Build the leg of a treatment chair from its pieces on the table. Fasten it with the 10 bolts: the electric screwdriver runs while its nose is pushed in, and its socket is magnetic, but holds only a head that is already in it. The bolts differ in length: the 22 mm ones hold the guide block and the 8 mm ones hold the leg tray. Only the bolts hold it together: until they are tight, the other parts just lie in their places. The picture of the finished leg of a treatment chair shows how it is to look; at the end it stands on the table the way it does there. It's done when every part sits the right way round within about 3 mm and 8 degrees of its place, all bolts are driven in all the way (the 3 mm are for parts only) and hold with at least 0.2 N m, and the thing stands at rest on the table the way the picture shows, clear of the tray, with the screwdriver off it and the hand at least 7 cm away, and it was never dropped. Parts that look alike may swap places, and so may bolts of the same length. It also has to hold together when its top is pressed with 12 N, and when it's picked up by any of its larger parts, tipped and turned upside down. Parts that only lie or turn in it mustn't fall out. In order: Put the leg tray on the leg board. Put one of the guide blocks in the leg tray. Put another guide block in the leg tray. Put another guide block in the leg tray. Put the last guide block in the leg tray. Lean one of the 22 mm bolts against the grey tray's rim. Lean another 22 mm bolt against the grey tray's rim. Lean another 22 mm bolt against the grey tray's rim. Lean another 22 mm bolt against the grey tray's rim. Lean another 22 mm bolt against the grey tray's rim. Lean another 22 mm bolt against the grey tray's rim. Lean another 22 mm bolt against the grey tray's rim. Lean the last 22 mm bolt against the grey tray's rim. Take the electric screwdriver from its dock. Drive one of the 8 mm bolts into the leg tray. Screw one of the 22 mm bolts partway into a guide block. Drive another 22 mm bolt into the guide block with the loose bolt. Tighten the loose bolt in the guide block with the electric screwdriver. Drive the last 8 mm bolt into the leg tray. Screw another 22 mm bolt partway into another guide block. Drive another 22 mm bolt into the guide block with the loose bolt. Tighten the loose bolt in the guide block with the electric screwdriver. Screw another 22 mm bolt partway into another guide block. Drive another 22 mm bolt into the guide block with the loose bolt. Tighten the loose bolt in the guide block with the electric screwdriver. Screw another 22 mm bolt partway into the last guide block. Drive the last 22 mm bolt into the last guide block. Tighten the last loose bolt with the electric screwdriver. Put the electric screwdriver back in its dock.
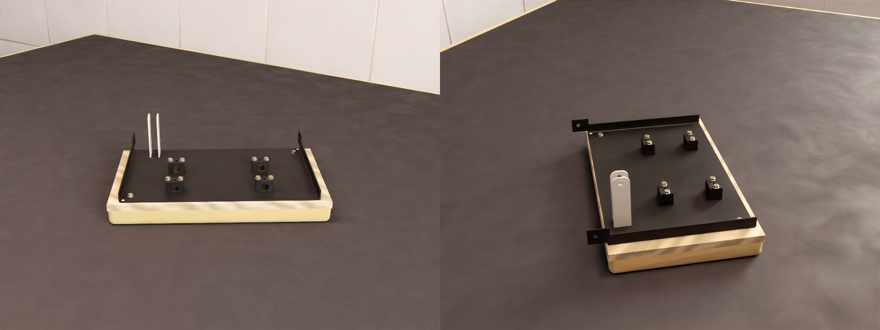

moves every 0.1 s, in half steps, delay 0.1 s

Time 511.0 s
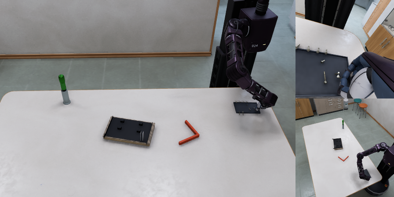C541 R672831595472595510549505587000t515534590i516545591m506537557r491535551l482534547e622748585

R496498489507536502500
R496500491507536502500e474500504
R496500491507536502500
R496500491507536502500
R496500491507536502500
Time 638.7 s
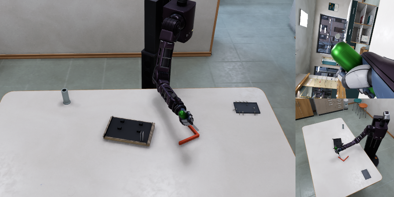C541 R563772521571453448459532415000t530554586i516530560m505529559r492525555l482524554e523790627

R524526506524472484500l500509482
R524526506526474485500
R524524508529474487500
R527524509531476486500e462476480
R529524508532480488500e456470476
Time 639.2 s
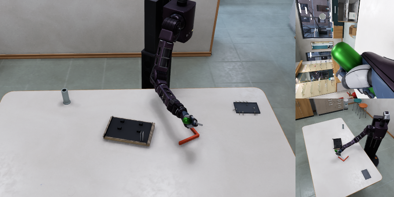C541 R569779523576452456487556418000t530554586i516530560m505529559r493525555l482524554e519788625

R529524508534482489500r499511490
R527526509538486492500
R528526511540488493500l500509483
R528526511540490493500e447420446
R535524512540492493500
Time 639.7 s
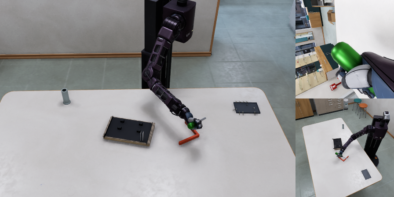C541 R576785525578459452503578438000t530554586i516530560m505529559r493525556l483524554e508779618

R530528512541496495500
R526530511542500499500
R521532509541504501500
R520526507537506501500
R516520509530504501500
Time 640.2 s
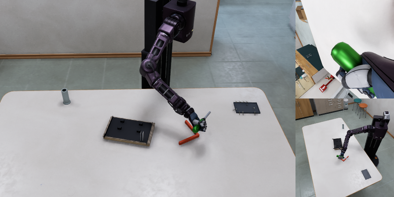C541 R583792527576473441508594466000t530554586i516530559m505529559r493525555l483524554e503753601

R511512506520504501500
hold
R501500504504500500500
R501498504503498501500
hold
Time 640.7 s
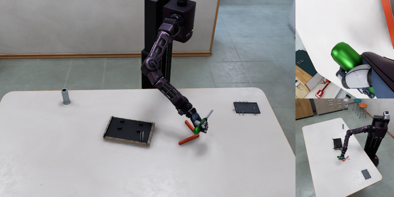C541 R585795527575479437508597477000t530554586i516530559m505529559r493525555l483524554e506748598

Rm500509486
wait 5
Ri501508483
Rl500509484
hold
hold
hold
R505492509497500503500
R518484519493496505500
R535480536487492510500l499509484
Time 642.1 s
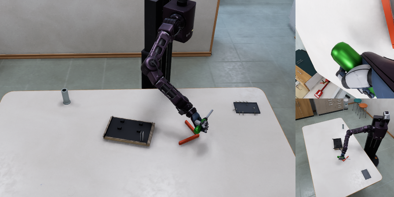C541 R585794528575479437507597476000t530554586i517530559m505529559r493525555l483524554e506747597

R553482554478488515500m499509487r498511490
R565486567471486518500
R571488571469484519500
R573490570468482517500
R573490570467482515500
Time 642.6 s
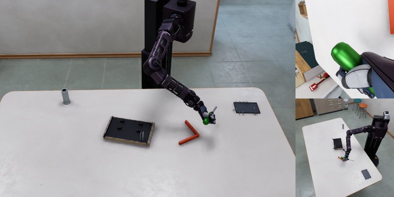C541 R599792542584478451498590456000t530554586i517530559m504529559r492525555l482524554e509746596

R571490571467482515500
R571488571467484515500m500509487
R573490572466484513500
R575490572466482511500
R575490572466482511500
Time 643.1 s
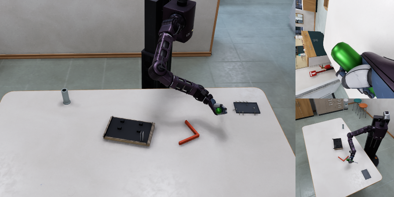C541 R617791560592477470496574433000t530554586i517530559m504529559r492525555l482524554e516753596

R573492572466482511500
R573492572465484509500
R573492572464484507500r499511491
R573492572464484507500
R572490575464482507500e556526511
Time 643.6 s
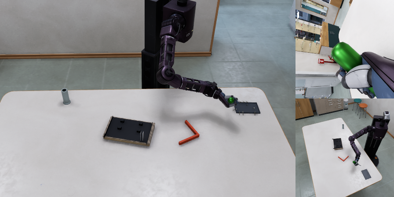C541 R635790577597478490502551414000t530554586i517530559m504529559r492525555l482524554e528763598

R570488574464482506500
R571488571463484504500
R571490571465484503500
R573492570465484503500e563518518
R571492571465482503500
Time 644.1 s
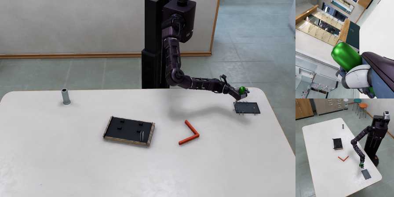C541 R652789594598482509513522403000t530554586i517530559m505529559r493525555l482524554e542770602

R571492571464482501500
R566492571464484501500
R566490569465486499500e563504523
R553500559471488498500
R536512537482492498500r499510490l500509485
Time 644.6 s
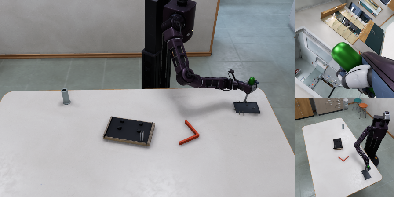C541 R669788611595487527526493404000t530554586i517530559m505529559r493525555l482524554e557773607

R516520519490496502500m500509487
R504512509496498501500
hold
R499498503
hold
R501498502499500503500
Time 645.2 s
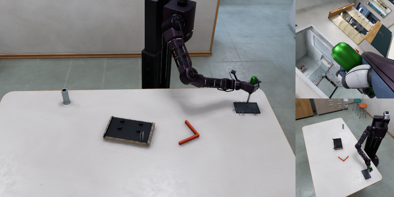C541 R672791614594488531529487405000t530554586i517530559m505529559r493525555l483524554e562774611

Ri500508483
hold
hold
Rl499509485
hold
Rr498511490
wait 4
R499498503
hold
hold
Ri501508483
hold
hold
R503504501
R504510500
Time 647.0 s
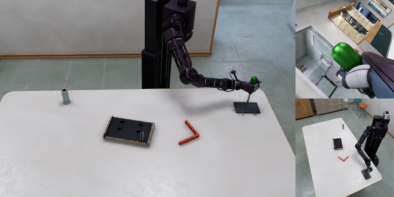C541 R672791614595489531529487405000t530554586i517530559m505529559r492525555l482525554e562774611

R504512500
R503510501
Rr499511491
hold
hold
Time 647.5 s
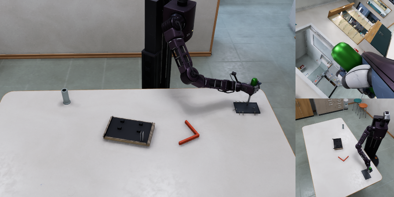C541 R673794614595489531529487405000t530554586i517530559m505529559r492525555l482525554e564775612

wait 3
R499498503
R499500503
R499502503r499510490
hold
R503502503
R510502503498502501500
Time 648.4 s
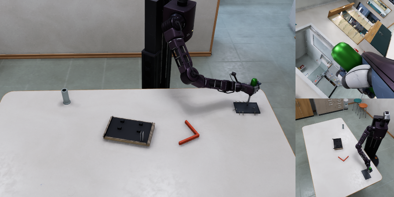C541 R673795614595489531529487405000t530554586i517530559m505529559r493525555l482525554e564775612

R515502505498504501500
R519502505500504500500
R524500506500504500500
R526500505500506500500l499509484
R528500506500506500500
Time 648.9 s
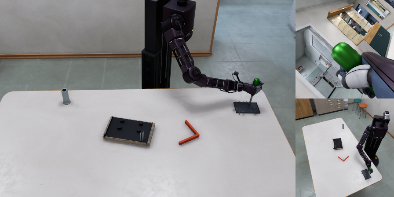C541 R677795614595490528527487405000t530554586i517530559m505529559r493525555l482525554e567775615

R526500507500506500500
R526500507500506500500
R526500507501506497500l500509484
R526498505501506497500
R524498508
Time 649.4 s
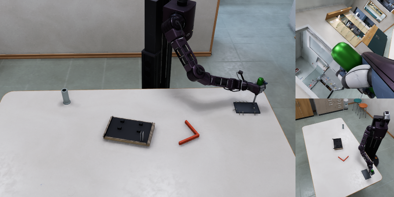C541 R684795615597489523522487403000t530554586i517530559m505529559r493525555l483524554e574776620

R519498510500504500500m499509488
R513498512
R509498512
R506498510
hold
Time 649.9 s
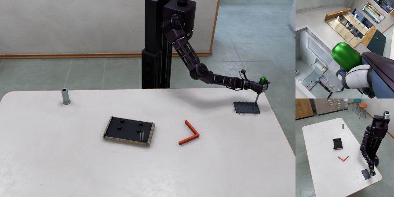C541 R687795616597490521520487403000t530554586i517530559m504529559r493525555l483525554e579776623

R502500506
Rm500509487
Rr498511490
Rl499508484
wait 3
Rm500509487
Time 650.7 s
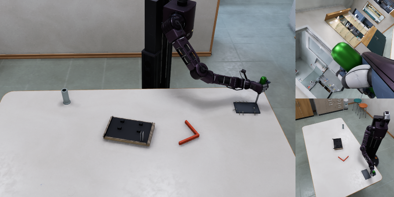C541 R688795617597490521520487403000t530554586i517530559m504529559r492525555l482524554e579775624

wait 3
Rl500509484
hold
hold
Rr499511491
R499496503
R499492503
R496490491507504495500
R490490474518512491500
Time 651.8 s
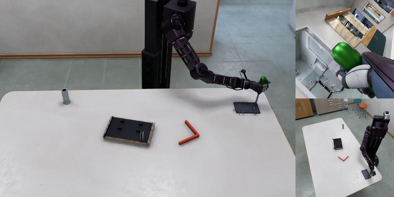C541 R688795617597490521520487403000t530554586i517530559m505529559r493525555l483525554e579776624

R482492460527518487500
R478494455530522488500
R476496456530522488500
R477500457530522488500
R475504458529520487500
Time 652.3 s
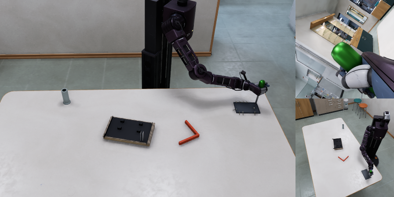C541 R684793607597478505506506400000t530554586i517530559m505529559r493525555l483525554e577777624

R473506459529520487500
R470510462530522488500r498510490e494506502
R470514462530522488500
R471516464530522488500
R469518465530520488500
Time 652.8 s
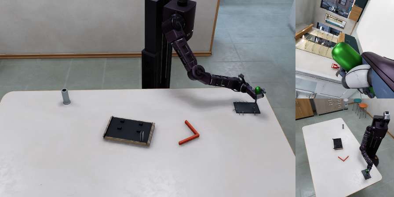C541 R679794598594470484493528404000t530554586i517530559m505529559r492525555l483525554e575779626

R471520469532520488500
R471520469530522488500
R470524473530522488500m500509486r499511490
R466530474530522488500
R468534478531520486500
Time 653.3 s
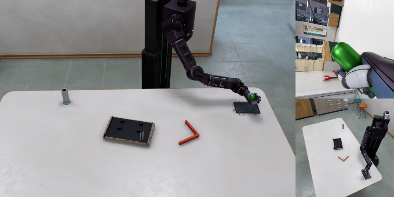C541 R671799587584467457480555419000t530554586i517530559m505529559r492525555l482524554e574782628

R469534482529520487500
R479524489522516491500e500502504
R488510496
R497500499504504500500
hold
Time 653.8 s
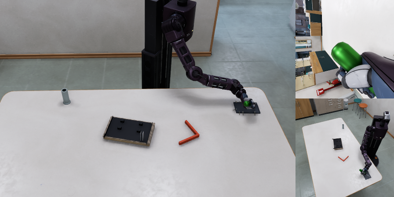C541 R665806582574470440476572434000t530554586i517530559m505529559r493525555l483524554e573783630

Rl499508485
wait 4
R500498504502500499500
hold
hold
R499496503r499511491
hold
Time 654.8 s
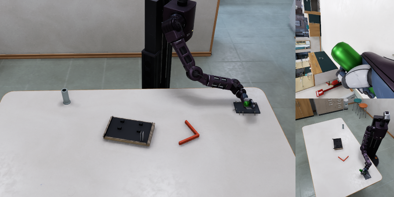C541 R665806582574471439476573436000t530554586i517530559m505529559r493525555l482524554e574783630

Rl500509484
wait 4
Rm499509487
hold
R501496502
hold
R497496503
R491500505
Rr498510490
Rm500509487
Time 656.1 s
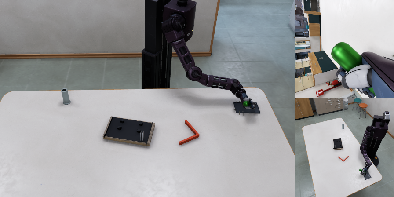C541 R664806582574471439476573436000t530554586i517530559m504529559r493525555l483524554e573784630

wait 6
Rl499509485
hold
R500500504
R502502506
R505502509
R505500509r499511491
R505498509
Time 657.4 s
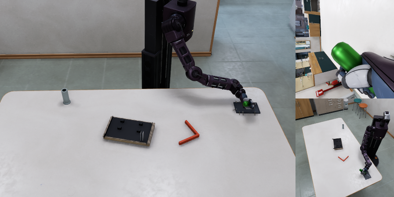C541 R664807583574471439476572435000t530554586i517530559m504529559r492525555l482524554e573784630

R505498509
R502500506502500499500m500509487
R499504503503500497500
R496506500506500493500l500509485
R496508500508500493500
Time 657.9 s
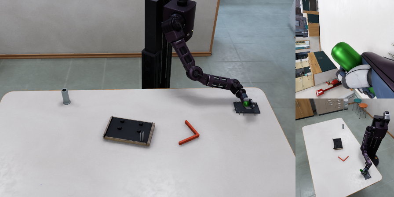C541 R665807584573470439477574437000t530554586i517530559m505529559r493525555l482524554e574784631

R498510501508500493500
R496512501508502493500
R496512501510502492500
R497514503510502492500
R500514504509502490500
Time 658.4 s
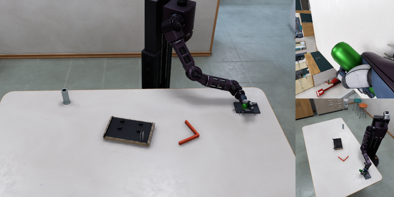C541 R664810582571470436482580442000t530554586i517530559m505529559r493525555l483525554e573784631

R498512505507502491500
R500510504508502493500
R500506504508502493500
R502504506
R502500506
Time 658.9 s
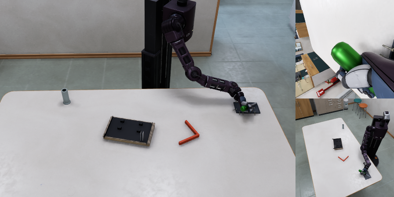C541 R662812582569469434487584447000t530554586i517530559m505529559r493525555l483525554e573785632

Rr499510490
R502496506
R502496506
R502496506
R502496506l499508485
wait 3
Rr498511490
hold
R501492504
R499486503
R498480501
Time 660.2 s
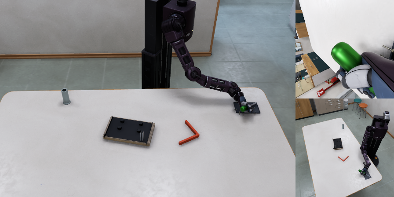C541 R662812582569469434487584447000t530554586i517530559m505529559r492525555l482524554e572785632

R496476501
R496482500
Rr499511491
hold
hold
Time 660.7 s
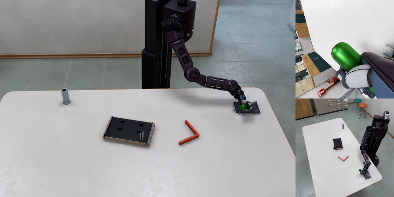C541 R662809581568469434487584447000t530554586i517530559m505529559r492525555l482524554e570786631

hold
Rl500509484
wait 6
Rr498510490
hold
hold
hold
hold
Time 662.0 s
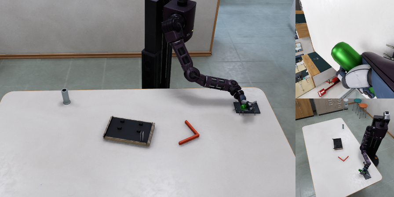C541 R662809581568469434487584447000t530554586i517530559m505529559r492525555l482524554e570786631

hold
Rm499509487
hold
Rl499509485
Rr499511491
hold
hold
Rm500509487
hold
hold
Rl500509485
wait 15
Rm500509487l499508485
hold
hold
hold
Rr498510490
hold
Rl500509485
hold
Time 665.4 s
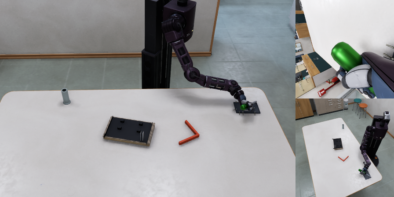C541 R662809581568469434487584447000t530554586i517530559m505529559r493525555l482525554e570786631

hold
hold
hold
hold
hold
Rr499511491
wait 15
Rl499508485
Rr499510490
hold
hold
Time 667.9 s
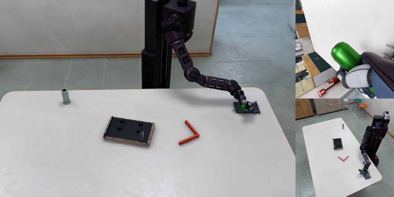C541 R662809581568469434487584447000t530554586i517530559m505529559r493525555l482524554e570786631

hold
hold
Rl500509485
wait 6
Rr498511491
R496494501
R486476501502500499500
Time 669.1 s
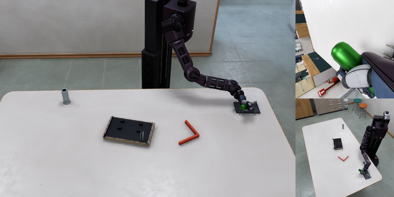C541 R662809581568469434487584447000t530554586i517530559m505529559r493525555l482524554e570786631

R471452498504500499500m499509487
R452430497507502497500
R436418495509502496500e429504461
R425412495509502495500
R418414493509504495500e426508482
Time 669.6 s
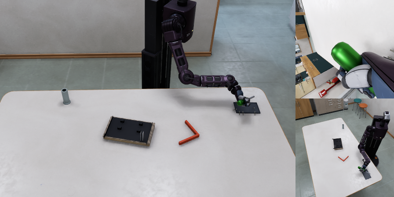C541 R653797580567471432488587451000t530554586i517530559m504529559r492525555l482524554e559787626

R410420494507506495500m500509487e432522512
R403428495505508496500e437532535
R399434494503512497500e445532547
R396438491501514497500e453532557
R395444489497516499500e465530563
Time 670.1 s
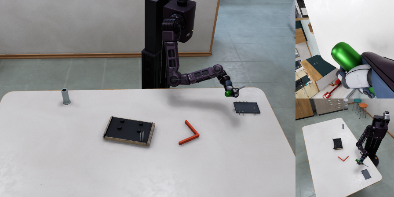C541 R631779578563473427489590457000t530554586i517530559m504529559r492525555l482524554e543792628

R394448488494518500500e472528567
R391452485491522504500e481526567
R388454483489522504500e485522566
R388460482488524507500
R389466481484524508500l499509485e464506529
